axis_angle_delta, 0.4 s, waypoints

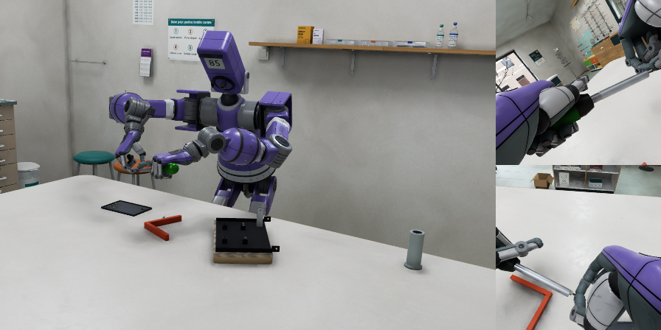R 656 -97 920, -3 49 -87, 87 -42 -26, 0, tips 18 41 106, 19 53 107, 7 44 64, -10 43 57. L 743 10 911, 28 -29 -91, -67 62 -40, 0, tips 65 -95 79, 21 -30 72, 5 -28 60, -11 -25 55. Base. Camera 2004 725 1324, -92 -31 -23, -33 94 4

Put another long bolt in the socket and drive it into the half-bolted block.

right position: 0.5 1.0 0.3; rotation: 0.36 -0.92 0.17 0.2; thumb: 0.2 1.4 -0.9; index: 0.3 -1.3 -0.8; middle: 0.0 0.1 -0.1; ring: 0.0 0.0 0.0
left position: -0.1 -0.1 0.0; rotation: 0.28 0.67 -0.69 0.2; thumb: 0.0 0.0 0.1; index: 0.1 -0.1 -0.6; middle: 0.0 -0.4 -0.2; ring: -0.1 -0.4 -0.4
base: 0.0 0.0 0.0
